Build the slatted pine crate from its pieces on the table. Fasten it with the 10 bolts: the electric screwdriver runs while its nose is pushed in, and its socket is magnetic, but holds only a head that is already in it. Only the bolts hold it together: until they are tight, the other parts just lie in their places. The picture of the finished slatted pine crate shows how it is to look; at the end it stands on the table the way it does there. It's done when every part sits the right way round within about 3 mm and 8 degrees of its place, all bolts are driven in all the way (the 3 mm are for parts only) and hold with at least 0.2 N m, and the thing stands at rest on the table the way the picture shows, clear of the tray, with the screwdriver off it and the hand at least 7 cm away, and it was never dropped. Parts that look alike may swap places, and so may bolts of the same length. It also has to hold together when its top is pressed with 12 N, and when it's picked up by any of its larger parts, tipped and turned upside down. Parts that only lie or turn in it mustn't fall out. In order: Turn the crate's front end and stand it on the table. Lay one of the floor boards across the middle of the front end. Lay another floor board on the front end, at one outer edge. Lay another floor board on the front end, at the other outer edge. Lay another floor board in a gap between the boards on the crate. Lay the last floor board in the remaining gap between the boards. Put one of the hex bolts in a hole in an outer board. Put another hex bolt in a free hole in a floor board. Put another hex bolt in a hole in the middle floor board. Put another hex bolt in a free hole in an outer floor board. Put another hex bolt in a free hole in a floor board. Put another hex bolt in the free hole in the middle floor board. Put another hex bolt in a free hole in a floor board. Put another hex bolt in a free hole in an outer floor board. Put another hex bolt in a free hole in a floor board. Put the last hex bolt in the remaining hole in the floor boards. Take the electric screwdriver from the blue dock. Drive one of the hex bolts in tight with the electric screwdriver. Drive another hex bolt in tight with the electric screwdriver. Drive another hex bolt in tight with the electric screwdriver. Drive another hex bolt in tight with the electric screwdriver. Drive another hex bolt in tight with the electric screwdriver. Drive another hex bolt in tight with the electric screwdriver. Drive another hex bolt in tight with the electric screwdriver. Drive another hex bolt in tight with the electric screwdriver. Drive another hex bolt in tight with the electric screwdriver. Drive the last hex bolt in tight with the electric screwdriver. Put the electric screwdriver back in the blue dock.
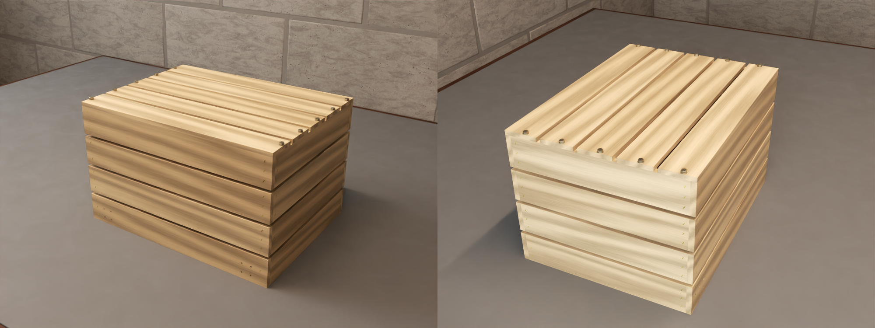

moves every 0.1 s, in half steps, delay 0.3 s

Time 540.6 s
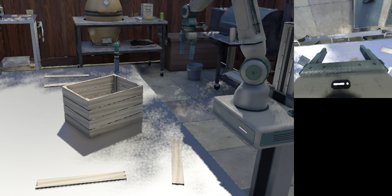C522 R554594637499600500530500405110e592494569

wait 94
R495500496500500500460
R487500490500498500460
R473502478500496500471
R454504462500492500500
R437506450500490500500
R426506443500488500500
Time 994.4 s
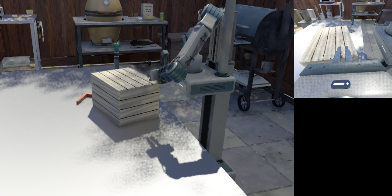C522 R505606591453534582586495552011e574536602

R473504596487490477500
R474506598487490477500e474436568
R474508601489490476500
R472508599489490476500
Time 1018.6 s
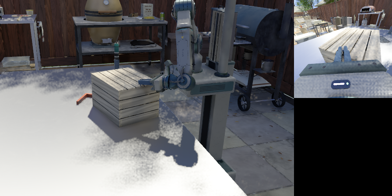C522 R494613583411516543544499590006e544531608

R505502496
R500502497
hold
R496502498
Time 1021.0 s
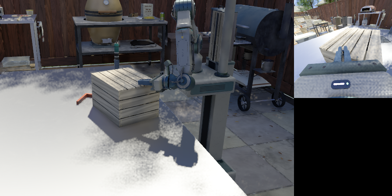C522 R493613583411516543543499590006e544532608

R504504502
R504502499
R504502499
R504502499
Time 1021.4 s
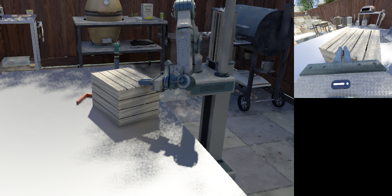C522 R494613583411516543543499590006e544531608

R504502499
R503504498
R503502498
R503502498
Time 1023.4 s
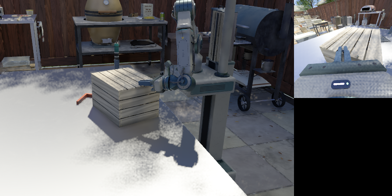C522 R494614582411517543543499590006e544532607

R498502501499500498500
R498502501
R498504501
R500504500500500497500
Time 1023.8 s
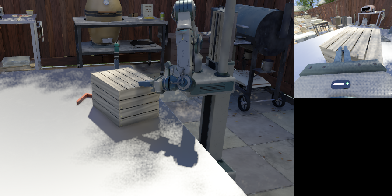C522 R494614582411517543543499590006e544533607

R500504500
hold
R501504502
R500504503499500498500
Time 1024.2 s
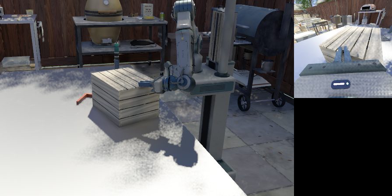C522 R494615582412518543544498590006e544532607

R500506503
R500506500
R500504500
hold
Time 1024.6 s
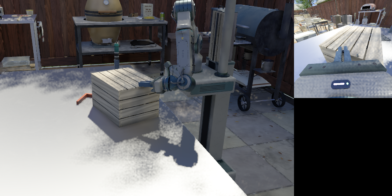C522 R494615582411519543543499590006e544532607

R500502500
hold
hold
R500500500500500500500
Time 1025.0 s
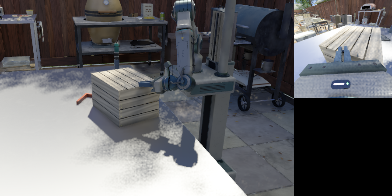C522 R494615582412519543543499590006e544532607

hold
hold
hold
hold
hold
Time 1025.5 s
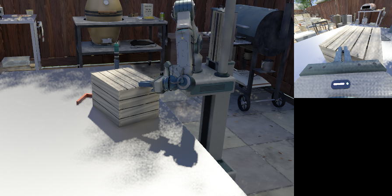C522 R494615582412519543543498590006e544532607

hold
hold
hold
hold
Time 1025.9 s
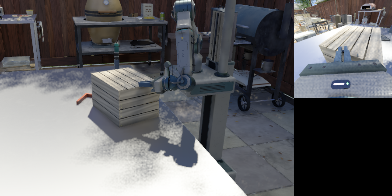C522 R494615582412519543543498590006e544532607

hold
hold
hold
hold
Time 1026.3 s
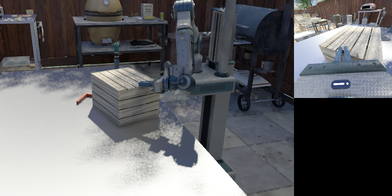C522 R494615582412519543543498590006e544532607

hold
hold
hold
hold
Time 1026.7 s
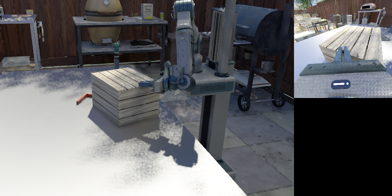C522 R494615582412519543543498590006e544532607

hold
hold
hold
hold
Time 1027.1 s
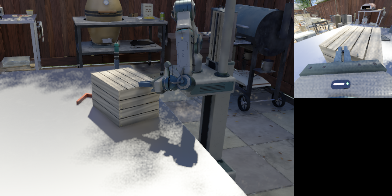C522 R494615582412519543543498590006e544532607

hold
hold
hold
hold
hold
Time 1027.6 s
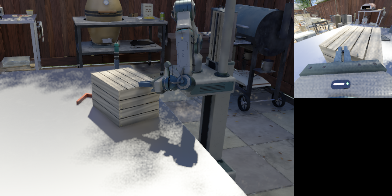C522 R494615582412519543543498590006e544532607

hold
hold
hold
hold
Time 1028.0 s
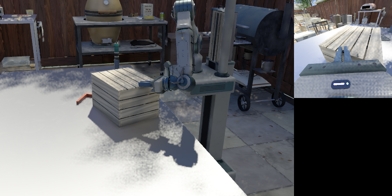C522 R494615582412519543543498590006e544532607

hold
hold
hold
hold
hold
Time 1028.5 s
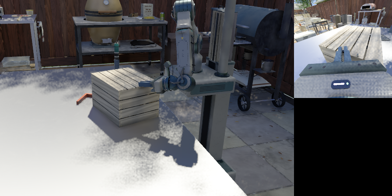C522 R494615582412519543543498590006e544532607

hold
hold
hold
hold
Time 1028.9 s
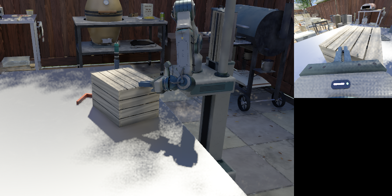C522 R494615582412519543543498590006e544532607

hold
hold
hold
hold
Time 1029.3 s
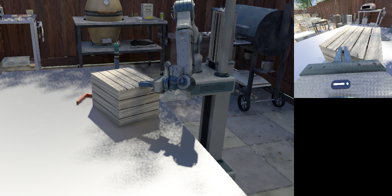C522 R494615582412519543543498590006e544532607

hold
hold
hold
hold
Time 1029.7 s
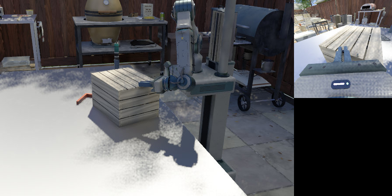C522 R494615582412519543543498590006e544532607

hold
hold
hold
hold
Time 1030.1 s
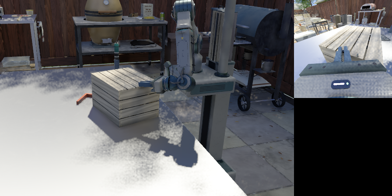C522 R494615582412519543543498590006e544532607

hold
hold
hold
hold
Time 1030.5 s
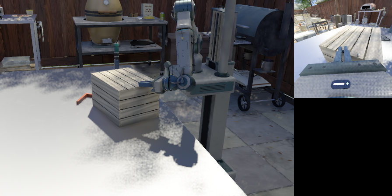C522 R494615582412519543543498590006e544532607

hold
hold
hold
hold
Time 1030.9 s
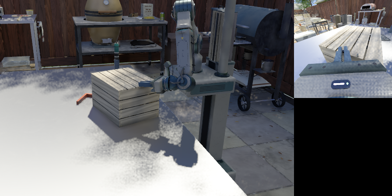C522 R494615582412519543543498590006e544532607

hold
hold
hold
hold
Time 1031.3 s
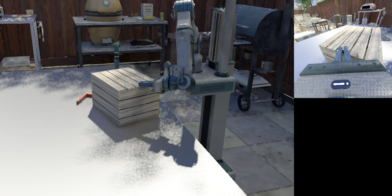C522 R494615582412519543543498590006e544532607

hold
hold
hold
hold
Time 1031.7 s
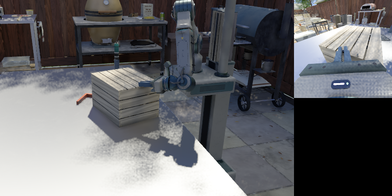C522 R494615582412519543543498590006e544532607

hold
hold
hold
hold
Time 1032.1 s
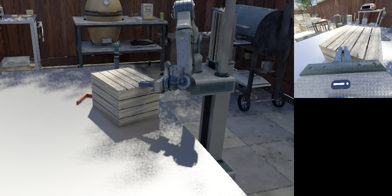C522 R494615582412519543543498590006e544532607

hold
hold
hold
hold
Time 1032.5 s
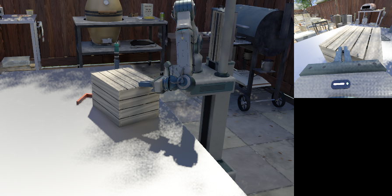C522 R494615582412519543543498590006e544532607

hold
hold
hold
hold
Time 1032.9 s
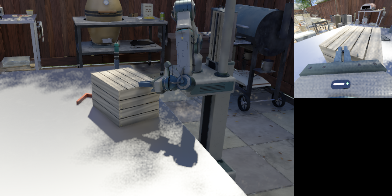C522 R494615582412519543543498590006e544532607

hold
hold
hold
hold
hold
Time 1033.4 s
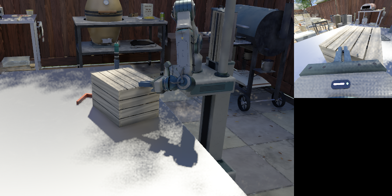C522 R494615582412519543543498590006e544532607

hold
hold
hold
hold
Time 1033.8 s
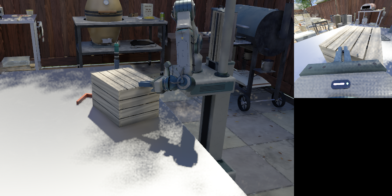C522 R494615582412519543543498590006e544532607

hold
R500500500500500500514
R500500500500500500509
hold
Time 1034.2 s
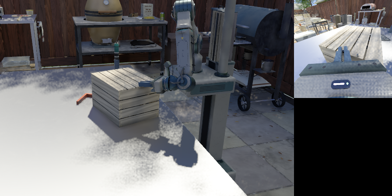C522 R494615582412519543543498590006e544532607

hold
R503496500
R508488497
R516476495
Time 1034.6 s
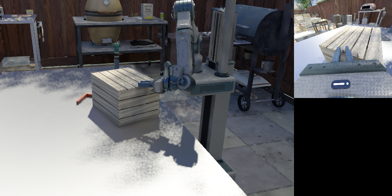C522 R494615582412519543543498590015e544532607

R525464493499502498500
R524466505498506497503
R509476526494516495500
R491488554491526492496
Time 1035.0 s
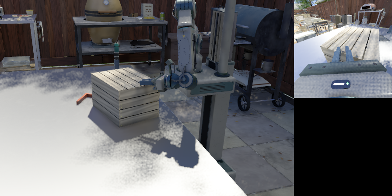C522 R496611581412519543544498590015e545531608

R479494581487536487500
R474498598483544485500
R473500603483548485500
R472502605482548483500
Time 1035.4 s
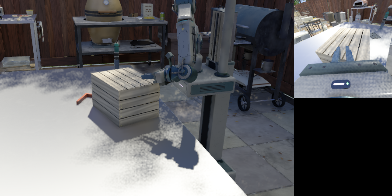C522 R498607588420526554556501583013e545525612

R472502605481548485500
R473502606479548489500
R476502604478548491500
R476504604477548493500
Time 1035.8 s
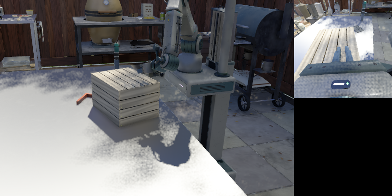C522 R492607611446542573581502559013e536518623

R474504605477548493500
R473502603476548495500
R471502600476548498500
R473504596476548501500
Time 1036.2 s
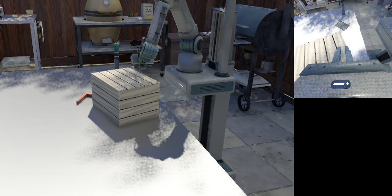C522 R488608633476557578597504526013e530510637

R473504596477548503500
R473506596475548504500
R473510596475550507500
R473516593476550508500
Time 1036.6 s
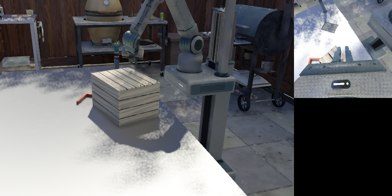C522 R482609654504571570599506489013e526504652

R472524589477550510500
R470534586480550513500
R466544584481550515500
R465550582482550519500
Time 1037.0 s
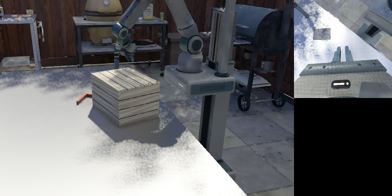C522 R476612675523583551588505452013e523502664

R467556583483548521500
R472560579486548521500
R471566575487548523500
R469570571488548524500
